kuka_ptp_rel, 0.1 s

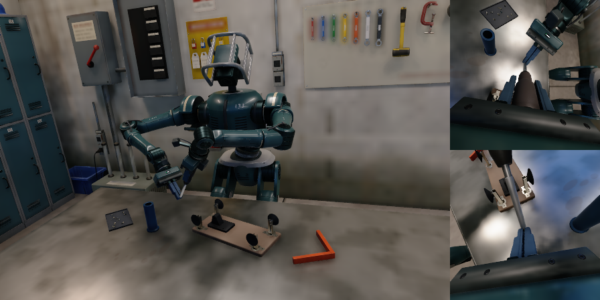R joints 74 63 -93 120 -103 33 -3, 441 -125 82, 35 62 -70, 87 -49 0, 2. L joints 85 16 -75 69 -66 86 -43, 493 -33 206, -29 -53 -80, -96 18 23, 36. Torso joints 321. Base. Camera 1493 541 677, -87 -36 -32, -35 93 -10

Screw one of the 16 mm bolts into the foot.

R: GRIP(16.8)
L: GRIP(0.0)
